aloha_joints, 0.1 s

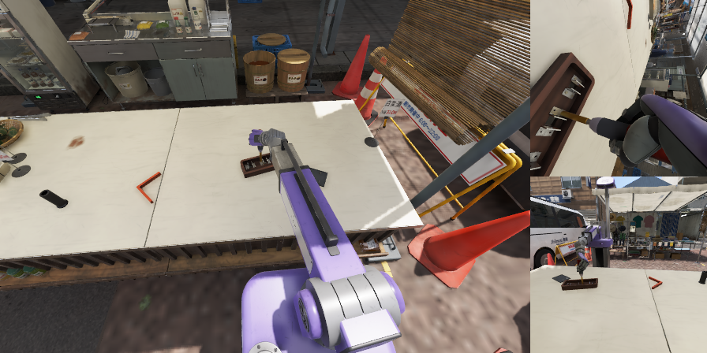R joints -7 80 115 28 -34 -102, 784 123 909, 65 -28 -71, 28 95 -12, 6, tips 13 35 121, 22 61 122, 4 51 119, -12 54 120, -28 56 107. Torso joints 683. Base. Head -5 54. Camera 29 165 1653, 59 -5 -81, -9 -100 0
[-0.122, 1.388, 0.115, 0.485, -0.588, -1.777, 0.06, 0.013, 0.035, 0.121, 0.022, 0.061, 0.122, 0.004, 0.051, 0.119, -0.012, 0.054, 0.120, -0.028, 0.056, 0.107, 0.683, 0.000, 0.000, 0.000, -0.088, 0.942]

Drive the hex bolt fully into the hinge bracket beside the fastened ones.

[-0.122, 1.385, 0.116, 0.480, -0.585, -1.771, 0.01, 0.019, 0.063, 0.107, 0.020, 0.041, 0.116, 0.004, 0.051, 0.119, -0.012, 0.054, 0.120, -0.027, 0.056, 0.108, 0.683, 0.000, 0.000, 0.000, -0.088, 0.942]
